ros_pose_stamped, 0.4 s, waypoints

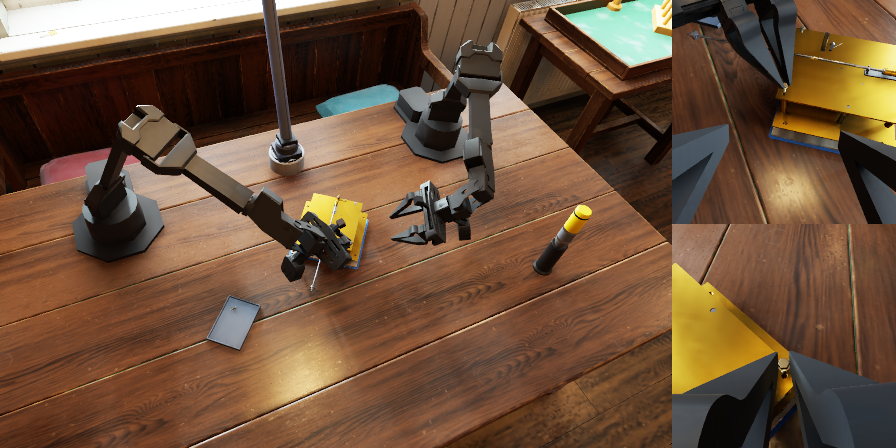R 374 5 89, -12 73 -68, 99 17 1, 6. L 415 100 153, -32 -67 -67, -90 44 -1, 60. Camera 937 -359 1001, -54 31 -78, 42 91 7
right_pose: {position: {x: 0.3741, y: 0.0051, z: 0.0887}, orientation: {x: -0.588, y: -0.702, z: -0.262, w: 0.304}}
right_gripper: {position: 0.0061}
left_pose: {position: {x: 0.4145, y: 0.1004, z: 0.1531}, orientation: {x: 0.482, y: -0.777, z: 0.217, w: 0.342}}
left_gripper: {position: 0.0596}

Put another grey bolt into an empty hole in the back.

right_pose: {position: {x: 0.3730, y: 0.0046, z: 0.0867}, orientation: {x: -0.590, y: -0.700, z: -0.264, w: 0.304}}
right_gripper: {position: 0.0000}
left_pose: {position: {x: 0.4145, y: 0.1003, z: 0.1520}, orientation: {x: 0.481, y: -0.775, z: 0.221, w: 0.346}}
